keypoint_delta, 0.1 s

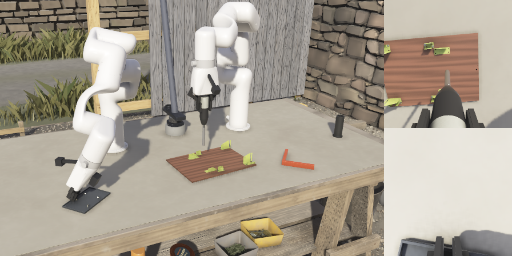R -406 732 1260, -47 87 12, 26 0 97, 8. L 50 484 1509, 0 100 0, -91 0 -42, 34. Camera 765, 0 36 93, 100 -1 0

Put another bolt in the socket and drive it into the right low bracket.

R500501500499499496501499505 L500499500513500506487500494
